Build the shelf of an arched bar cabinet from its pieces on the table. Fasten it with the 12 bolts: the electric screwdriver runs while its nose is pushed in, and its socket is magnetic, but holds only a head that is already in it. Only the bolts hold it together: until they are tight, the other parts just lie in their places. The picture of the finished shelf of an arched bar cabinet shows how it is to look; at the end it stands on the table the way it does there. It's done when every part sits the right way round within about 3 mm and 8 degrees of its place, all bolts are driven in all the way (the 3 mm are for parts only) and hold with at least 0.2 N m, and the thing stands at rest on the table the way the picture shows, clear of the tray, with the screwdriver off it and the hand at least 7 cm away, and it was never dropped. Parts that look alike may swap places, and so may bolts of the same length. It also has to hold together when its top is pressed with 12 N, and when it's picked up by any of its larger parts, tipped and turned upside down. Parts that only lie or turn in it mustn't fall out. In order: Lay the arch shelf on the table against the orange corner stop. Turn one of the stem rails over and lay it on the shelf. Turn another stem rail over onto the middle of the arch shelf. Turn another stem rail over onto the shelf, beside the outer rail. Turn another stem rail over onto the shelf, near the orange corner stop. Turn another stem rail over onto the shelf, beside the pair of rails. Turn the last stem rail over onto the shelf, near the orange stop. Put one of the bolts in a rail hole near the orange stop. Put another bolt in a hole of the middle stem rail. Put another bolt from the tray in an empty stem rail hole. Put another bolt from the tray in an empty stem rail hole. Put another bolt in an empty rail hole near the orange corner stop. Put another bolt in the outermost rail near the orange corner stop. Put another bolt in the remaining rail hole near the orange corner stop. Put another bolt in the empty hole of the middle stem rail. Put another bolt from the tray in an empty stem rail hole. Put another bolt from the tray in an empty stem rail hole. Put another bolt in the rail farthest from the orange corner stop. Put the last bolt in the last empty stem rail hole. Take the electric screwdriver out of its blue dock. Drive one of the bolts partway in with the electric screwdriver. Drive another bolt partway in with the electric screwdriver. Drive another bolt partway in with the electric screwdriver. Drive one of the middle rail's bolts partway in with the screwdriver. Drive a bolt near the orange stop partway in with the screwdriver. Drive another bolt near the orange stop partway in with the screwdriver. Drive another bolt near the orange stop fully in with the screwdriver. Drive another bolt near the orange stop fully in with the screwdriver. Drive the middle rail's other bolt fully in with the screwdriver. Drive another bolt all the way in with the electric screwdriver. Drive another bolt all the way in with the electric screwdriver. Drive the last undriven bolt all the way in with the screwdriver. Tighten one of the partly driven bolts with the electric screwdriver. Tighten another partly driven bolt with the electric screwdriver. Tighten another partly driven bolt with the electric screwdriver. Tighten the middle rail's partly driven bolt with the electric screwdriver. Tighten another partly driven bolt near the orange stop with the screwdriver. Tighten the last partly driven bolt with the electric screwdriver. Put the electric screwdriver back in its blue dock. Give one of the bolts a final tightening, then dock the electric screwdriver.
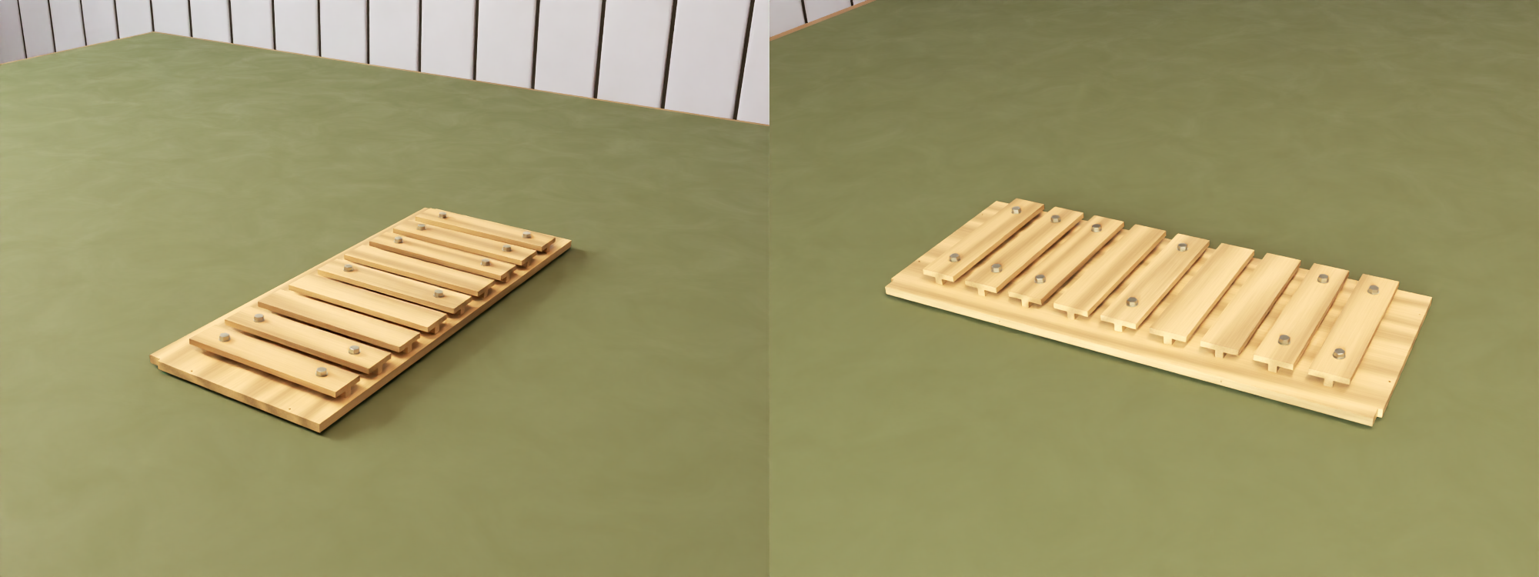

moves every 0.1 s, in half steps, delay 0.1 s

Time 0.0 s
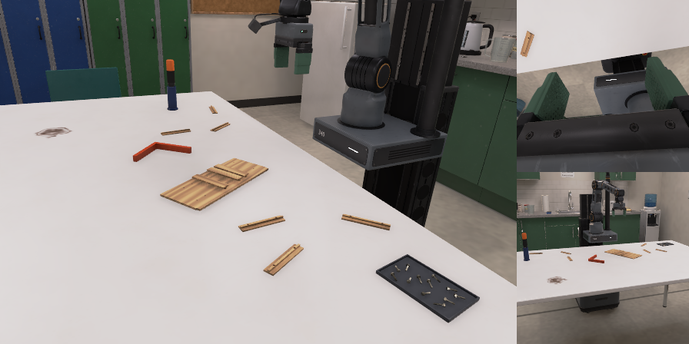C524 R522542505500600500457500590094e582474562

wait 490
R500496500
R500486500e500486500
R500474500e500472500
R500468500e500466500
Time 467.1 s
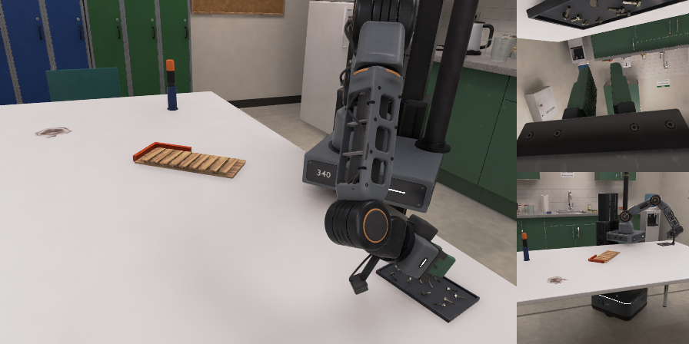C524 R580597384583550526471500596021e551507423

hold
R502500501
R500500500
hold
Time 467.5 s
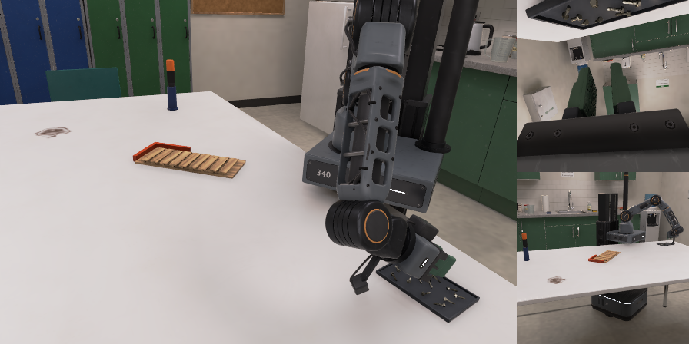C524 R580597384583550526470500595021e552507423

hold
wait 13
R498520499
R493548498500502500500
R493552498
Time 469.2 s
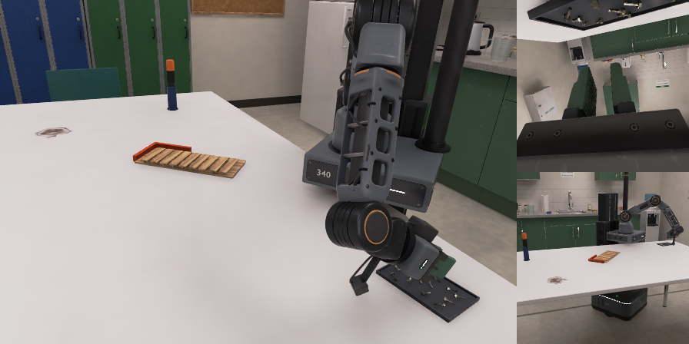C524 R580601384583550526470500595021e551511421

R498536499
R501518502
hold
R500502500
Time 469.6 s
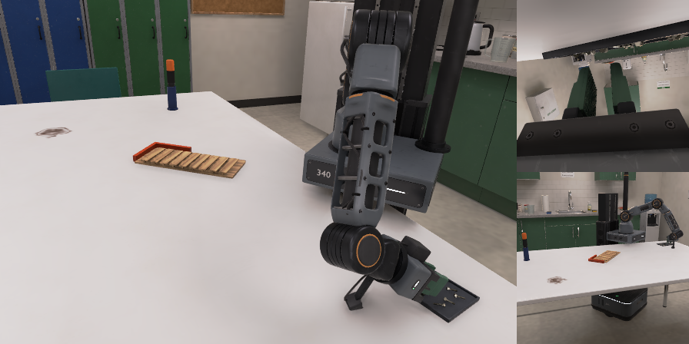C524 R579607383583550526471500596021e550514419

hold
hold
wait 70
R498500501500500500492
R499502502500498500500
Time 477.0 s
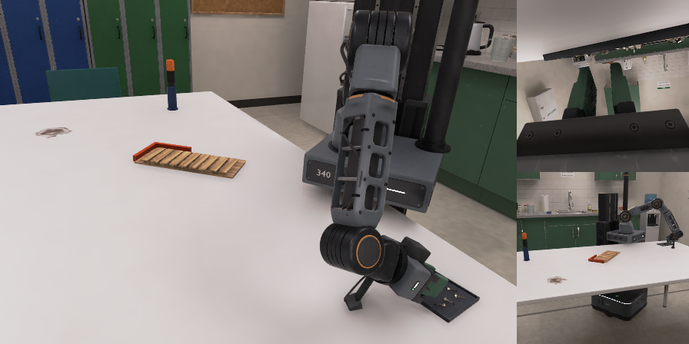C524 R579608383583550525471500596021e550514419

R499504504500496500500
R500506506500494500500
R500508506500492500500
R499508504500492500500
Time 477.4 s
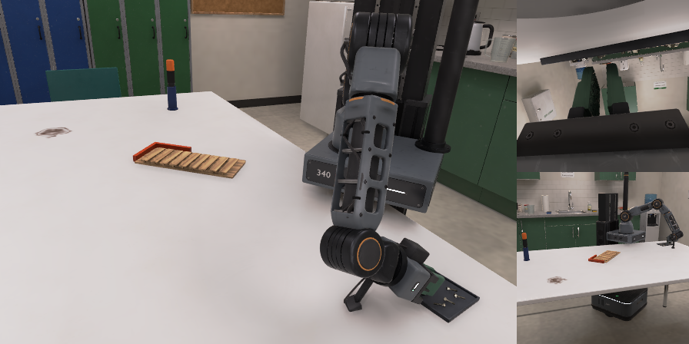C524 R579609385582550529467500594013e550516419

R499508502
R499508502
R500508500
R500508500
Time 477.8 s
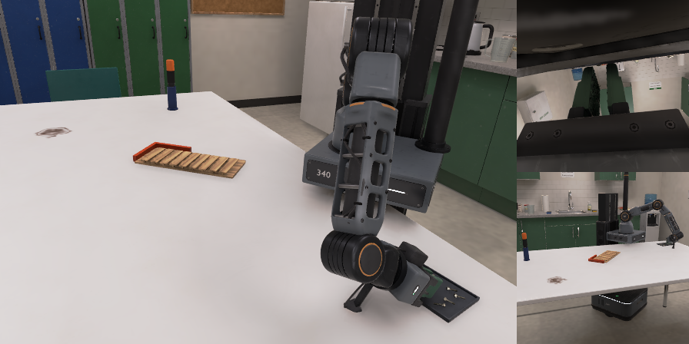C524 R579611385581550530465500594013e550517418

hold
hold
hold
hold
R500500500
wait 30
R500500500500500500487
hold
hold
hold
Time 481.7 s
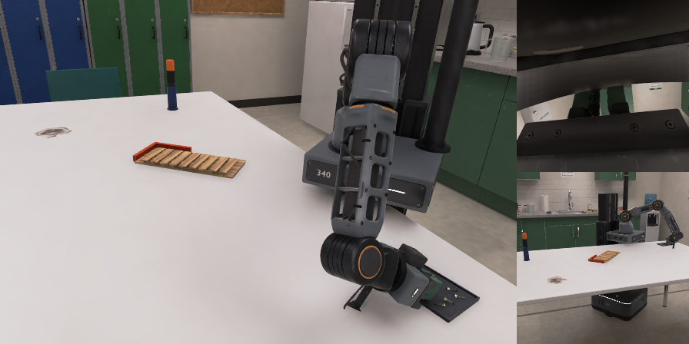C524 R579611385581550530465500594013e550518418

hold
hold
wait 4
R500496500
R500488500
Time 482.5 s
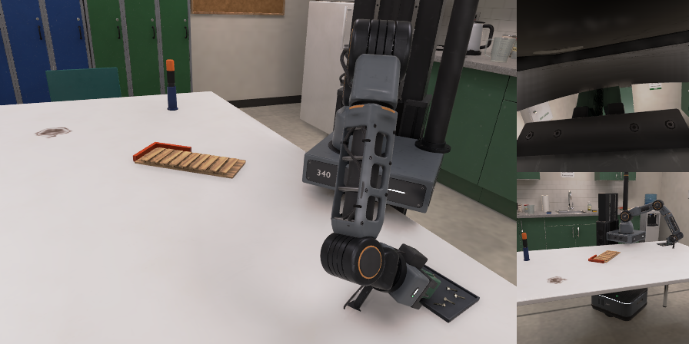C524 R579611385581550530465500594006e550518418

R500480500
R498478501
R497480503
R490486509499504502500
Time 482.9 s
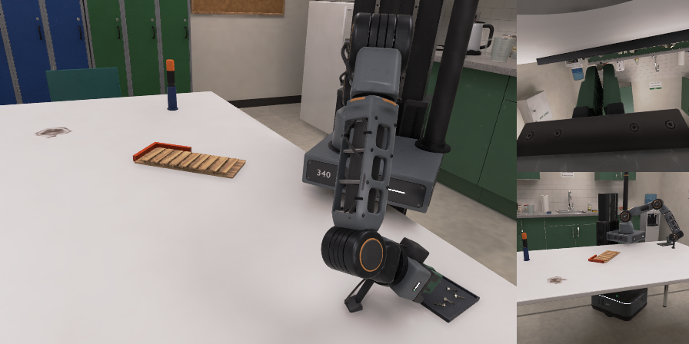C524 R578607385581550530465500594006e550514419

R481492519497508505500
R463492536497516509500
R446490550496522514500
R437486559496526516500
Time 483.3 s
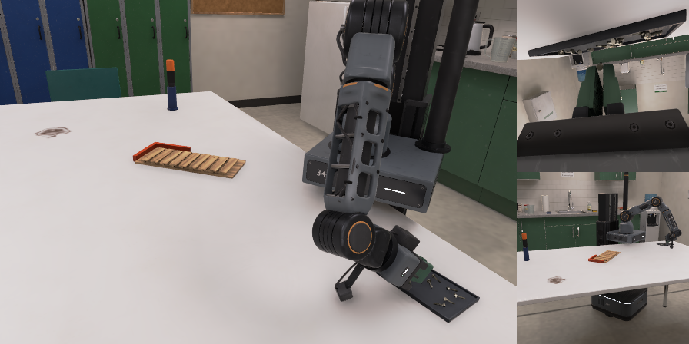C524 R572605391581555522474500597006e546505425

R432486565498530520500
R428488566498530521500
R426488567500530521500
R426490567502530520500
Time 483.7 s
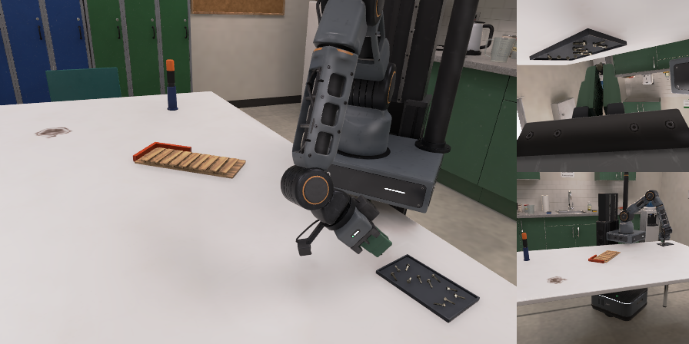C524 R557602405575566503496501600006e538493439

R429492568502530520500
R429494568502532520500
R426496567504532520500
R426498565506530519500
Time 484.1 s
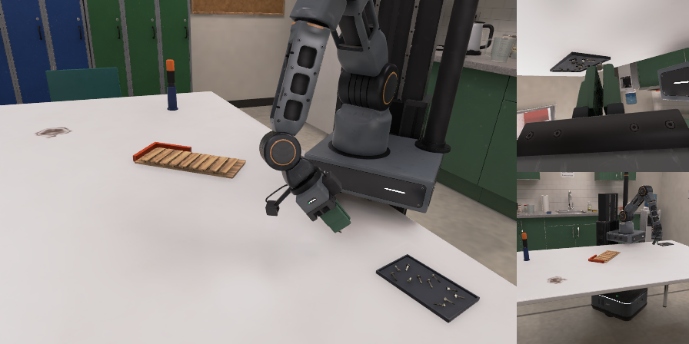C524 R541601419563576487520501598006e533485454

R428500564506530521500
R428500564508532520500
R426500565510532518500
R423500563510532518500
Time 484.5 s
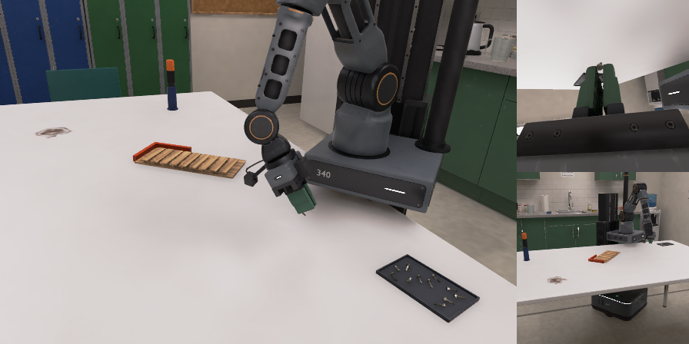C524 R526600434547585477543500590006e531480466

R424500565512532517500
R424500565514532517500
R423500563514532517500
R423500561514530517500
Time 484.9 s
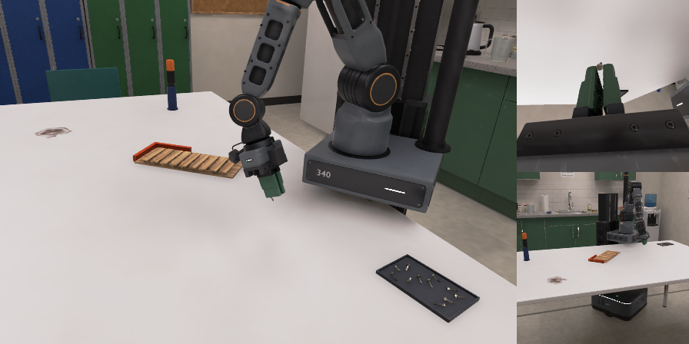C524 R509601448531592475563500578006e529479475

R423502563515530516500
R421502564517532514500
R419502565517532514500
R421500564519532513500
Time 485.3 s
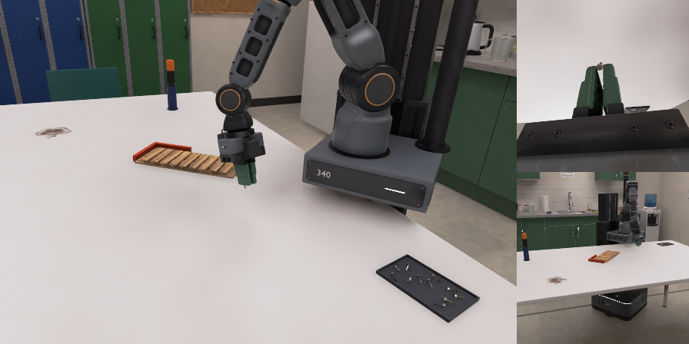C524 R493601462515597480579500561006e527479481

R421500564518532511500
R421500564519532509500
R421502564519532509500
R419502565519532509500
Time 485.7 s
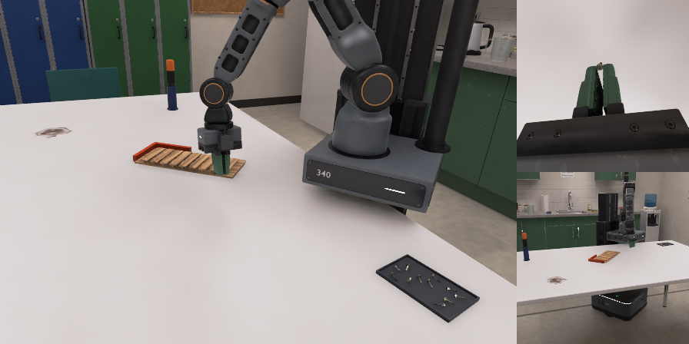C524 R476601476505599491592499540006e522482485

R419500565521532508500
R419500563521532506500
R419500563520532504500
R419502565522532504500
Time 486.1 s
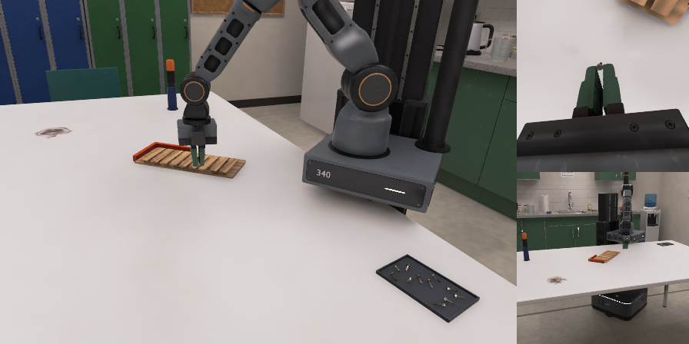C524 R459601490499600505598500517006e515488489

R418504567521532502500
R417504565521532502500
R419502565521532500500
R423502561520530498500
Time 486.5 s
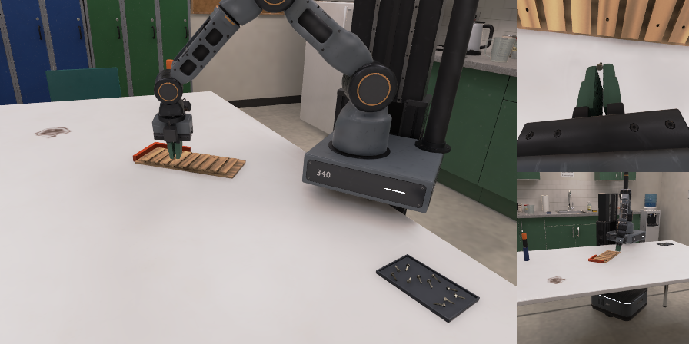C524 R442601504502598520600500493006e505499492

R429502555518528499500
R445502544515522500500
R461502531510516499500
R478508517506508500500
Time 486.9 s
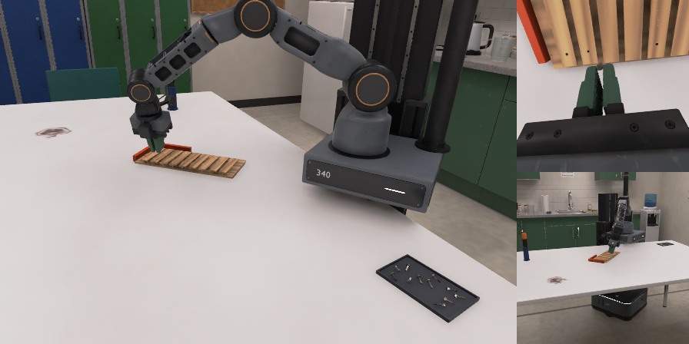C524 R429602515508595530597500475006e497512495

R490514507
R496510501502502499500
hold
R499500498500500500500
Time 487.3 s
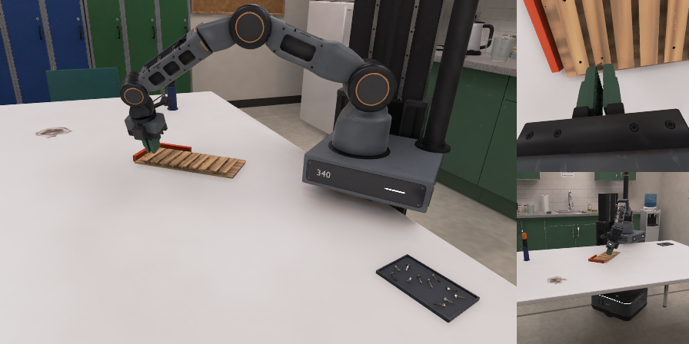C524 R427604516509594532596500472006e496515495

hold
hold
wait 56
R500502500
R500508500
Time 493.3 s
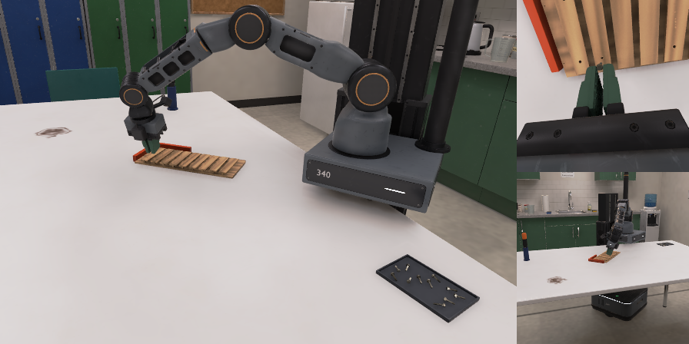C524 R427604516509594532596500472006e496515495

R500510500
R498510501
R498510501
R500512500
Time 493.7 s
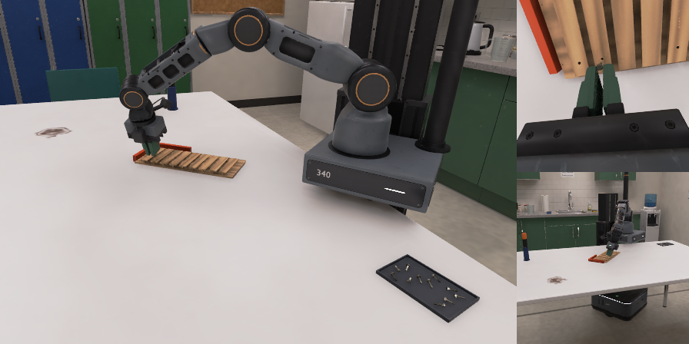C524 R426606516509594532596500472006e495517495

R500512500
R499512498
R499510498
R500510500
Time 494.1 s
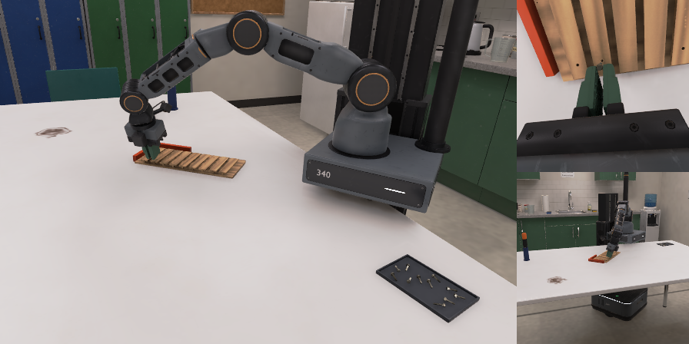C524 R426609516509594532596500472006e495518495

R500508500
R500508500
R500506500
R500504500
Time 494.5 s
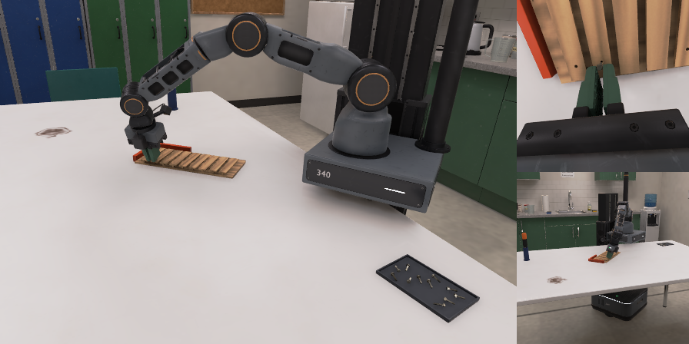C524 R426610516509594532596500472006e494520495

R500502500
R500504500
hold
R500504500
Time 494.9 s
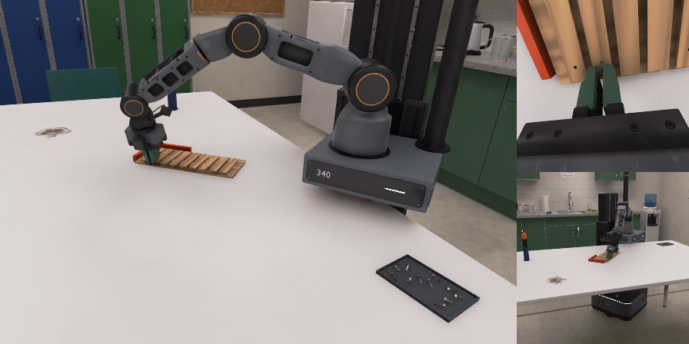C524 R426611516509594532596500472006e494520495

R500506500
R500500500 B500500500
R501500502
hold
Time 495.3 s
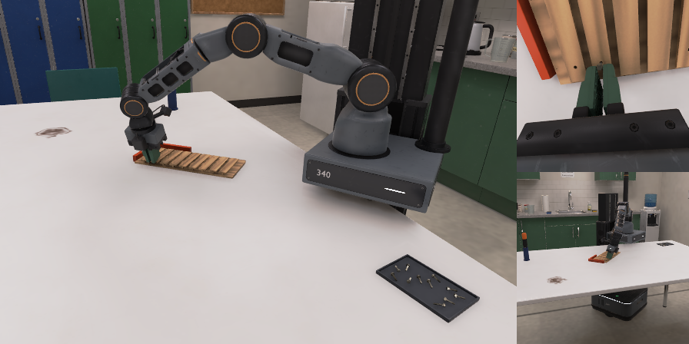C524 R426611516509594532596500472006e494520495

hold
hold
hold
hold
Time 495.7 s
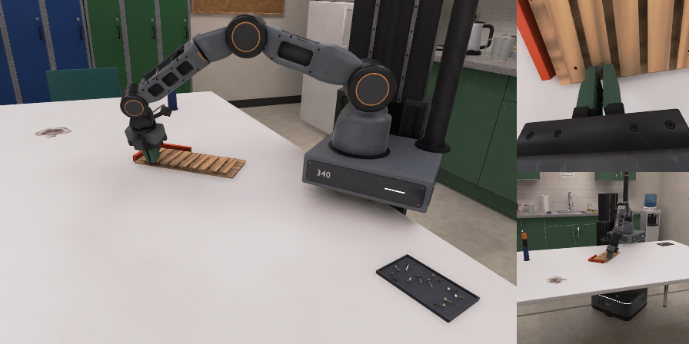C524 R426611516509594532596500472006e494520495

hold
hold
hold
R500502500
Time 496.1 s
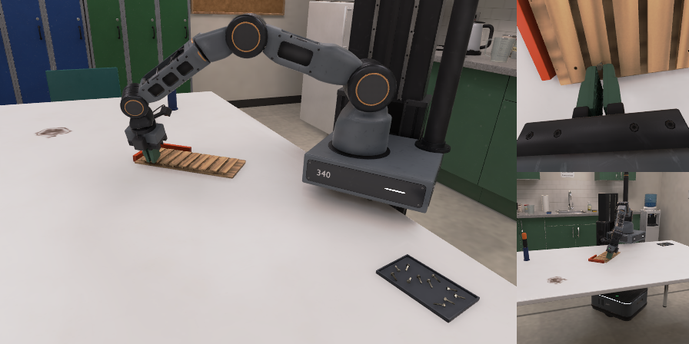C524 R426611516509594532596500472006e494520495

R501502498
hold
R502500499
R501500502
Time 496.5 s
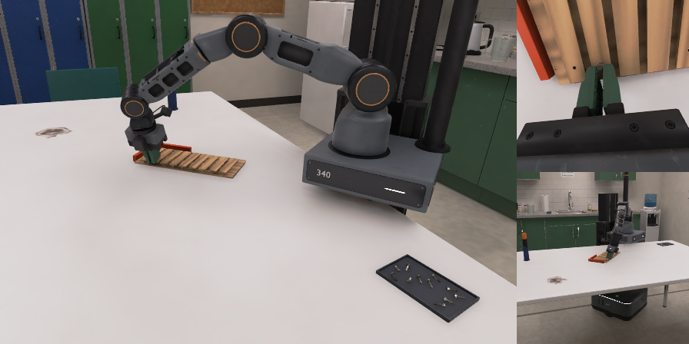C524 R426611516509594532596500472006e494520495

R499500502
hold
R498500501
R498500499
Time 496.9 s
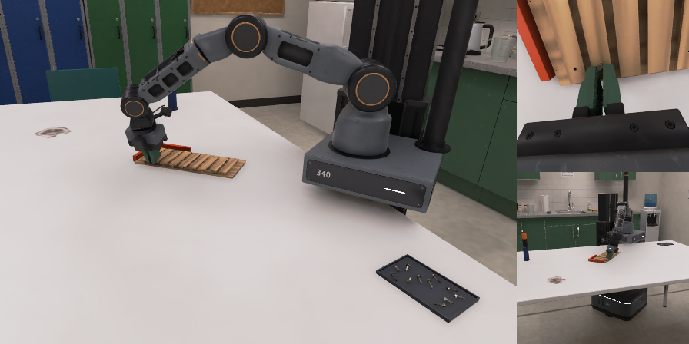C524 R426611517509594532596500472006e494520495

hold
R499500496
R501500498
R504500499
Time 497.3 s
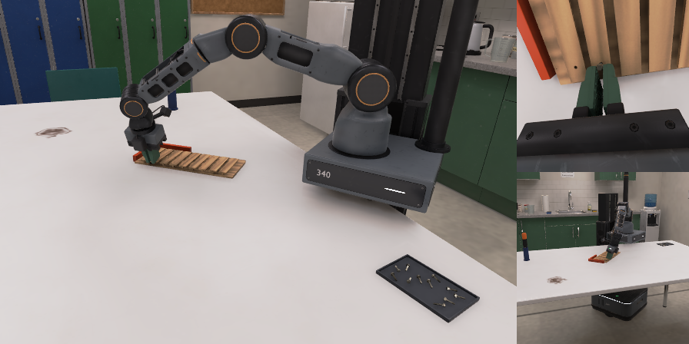C524 R426611516509594532596500472006e494520495

hold
R502498501
hold
R501500502
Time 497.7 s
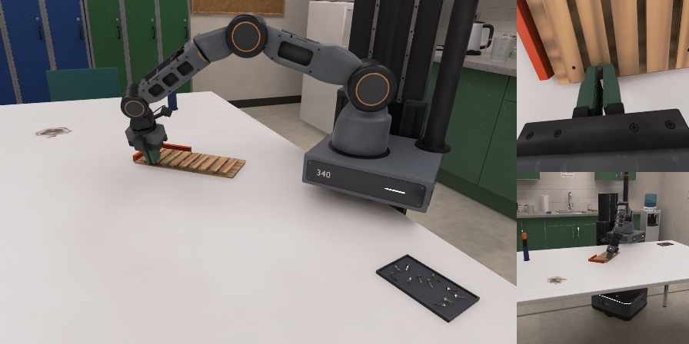C524 R427611516509594532596500472006e494520495

R498502501
R498504501
R499504498
hold
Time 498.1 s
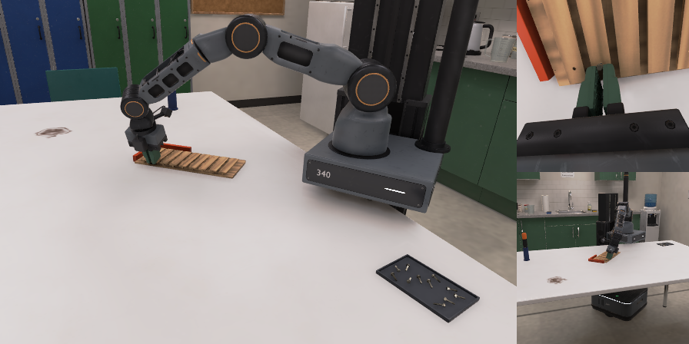C524 R426612516509594532596500472006e494520495

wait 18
R500500500500500500514
R500500500500500500504
hold
hold
hold
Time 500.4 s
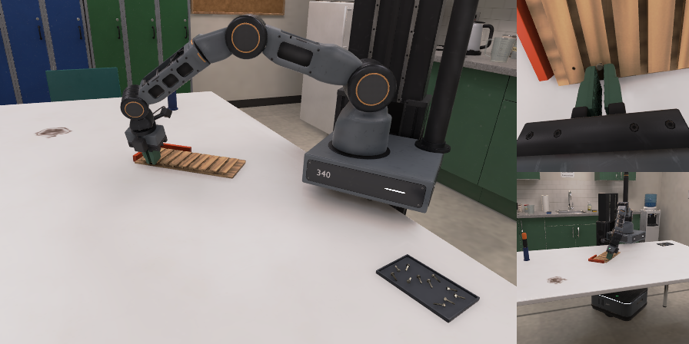C524 R426612516509594532596500472017e494520495

hold
hold
hold
hold
